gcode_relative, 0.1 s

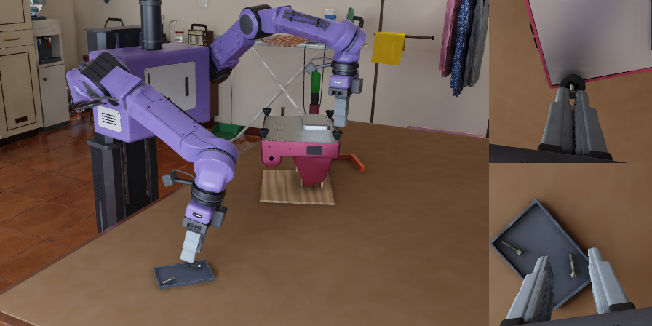R 590 -369 44, -23 -12 -97, -47 88 0, 38. L 634 127 235, 0 0 -100, -25 97 0, 6. Base. Camera 1325 -1069 587, -61 72 -33, 76 65 1

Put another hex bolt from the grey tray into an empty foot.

T2 G91 G1 X0.9 Y2.0 Z-2.0 A0.0 B0.0 C0.0 S0.0
